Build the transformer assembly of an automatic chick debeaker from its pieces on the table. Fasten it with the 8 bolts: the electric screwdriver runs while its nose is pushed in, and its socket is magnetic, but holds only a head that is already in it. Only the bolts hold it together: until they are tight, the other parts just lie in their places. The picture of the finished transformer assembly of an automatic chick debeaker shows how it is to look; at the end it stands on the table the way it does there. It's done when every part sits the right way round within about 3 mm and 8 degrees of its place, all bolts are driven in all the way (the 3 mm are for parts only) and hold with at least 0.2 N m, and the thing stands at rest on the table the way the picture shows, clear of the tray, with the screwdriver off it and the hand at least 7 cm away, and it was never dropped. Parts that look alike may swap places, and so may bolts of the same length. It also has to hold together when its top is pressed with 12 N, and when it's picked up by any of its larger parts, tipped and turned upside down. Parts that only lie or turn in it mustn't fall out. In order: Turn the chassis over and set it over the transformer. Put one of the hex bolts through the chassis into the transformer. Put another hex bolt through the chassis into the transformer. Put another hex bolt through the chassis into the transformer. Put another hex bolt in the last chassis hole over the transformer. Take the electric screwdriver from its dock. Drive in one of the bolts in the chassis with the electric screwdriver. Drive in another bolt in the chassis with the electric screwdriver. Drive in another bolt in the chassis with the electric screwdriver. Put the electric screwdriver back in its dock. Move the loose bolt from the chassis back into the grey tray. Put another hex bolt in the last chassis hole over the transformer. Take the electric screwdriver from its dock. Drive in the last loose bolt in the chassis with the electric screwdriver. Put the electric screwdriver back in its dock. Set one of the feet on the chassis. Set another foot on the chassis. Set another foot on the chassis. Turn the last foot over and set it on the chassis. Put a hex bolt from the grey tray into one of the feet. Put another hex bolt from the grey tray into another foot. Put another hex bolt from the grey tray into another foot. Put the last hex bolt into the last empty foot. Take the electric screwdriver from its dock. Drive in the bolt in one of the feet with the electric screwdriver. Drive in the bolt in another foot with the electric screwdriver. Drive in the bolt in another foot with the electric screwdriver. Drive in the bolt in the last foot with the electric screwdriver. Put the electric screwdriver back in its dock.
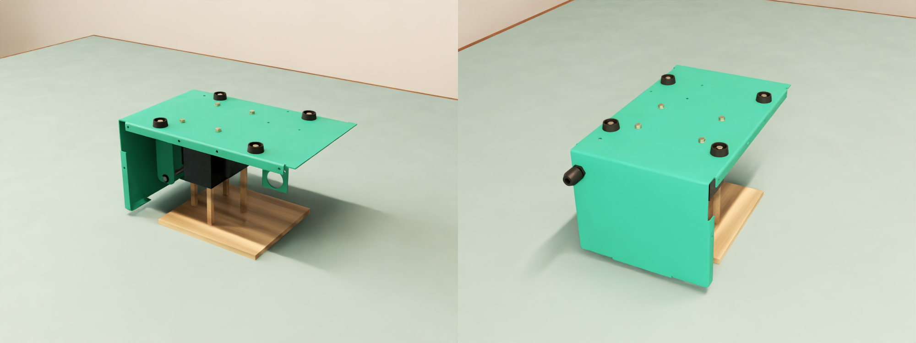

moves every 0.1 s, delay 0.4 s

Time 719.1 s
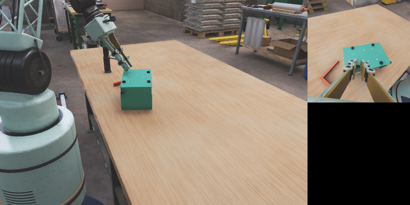C527 R468594527558579481469500405015e412417495

R495502501493500480500
R495502501493501480500
R495502501493501481500
R496503501493501481500
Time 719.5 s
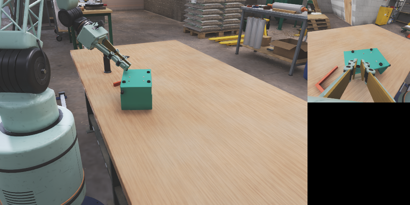C527 R466594528576559475469500405015e402428515

R496503500493500480500
R496504500493500481500
R496504500494500482500
R498506500494501484500
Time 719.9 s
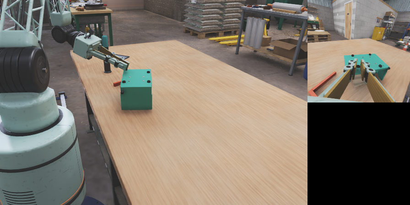C527 R464594529590532470469501405015e389450542

R498508499496501489500
R499510499497501494500
R500506498499500498500
hold
